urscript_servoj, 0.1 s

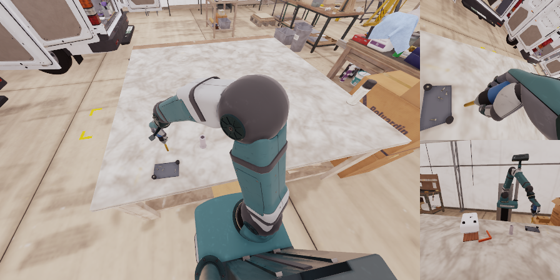R joints -37 15 114 19 -6, 470 320 239, -2 -10 -99, 74 66 -9, 27, tips 16 27 124, 24 71 125, 6 67 124. Torso joints 605. Base. Camera 13 161 788, 59 -10 -80, -17 -99 0
servoj([-0.6406, 0.2571, 1.9815, 0.3383, -0.1119])
rq_move(183)
set_thumb([0.016, 0.027, 0.124])
set_index([0.024, 0.071, 0.125])
set_middle([0.006, 0.067, 0.124])
set_torso([0.605])
set_base([0.000, 0.000, 0.0000])

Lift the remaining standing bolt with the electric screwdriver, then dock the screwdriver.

servoj([-0.7389, 0.2917, 2.0032, 0.2758, -0.0998])
rq_move(222)
set_thumb([0.018, 0.054, 0.114])
set_index([0.022, 0.057, 0.121])
set_middle([0.006, 0.055, 0.120])
set_base([0.000, 0.000, -0.0001])
